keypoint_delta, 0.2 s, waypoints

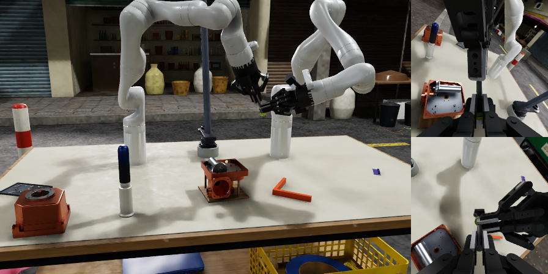R 167 171 1185, 39 82 42, 90 -24 -37, 7. L 211 212 1207, -92 34 21, 3 -47 88, 7. Camera 513, 0 25 97, 100 0 0

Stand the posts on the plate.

R499500500508498497495501502 L500500500500494512500506488
